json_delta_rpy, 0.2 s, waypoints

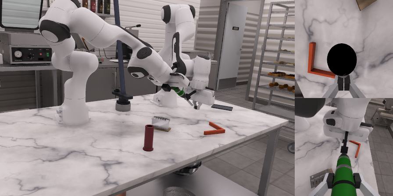R 468 -4 1007, 0 79 -61, 99 11 13, 35. L 467 179 879, 0 -3 -100, -100 0 0, 2. Camera 1328 -910 1257, -74 62 -25, 63 77 6

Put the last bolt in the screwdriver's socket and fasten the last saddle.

{"right": {"position": {"x": -0.4, "y": 0.1, "z": 0.9}, "rotation": {"roll": 0.1, "pitch": 0.0, "yaw": 0.0}, "grip": 0.00}, "left": {"position": {"x": 0.0, "y": 0.2, "z": 0.0}, "grip": 0.00}}
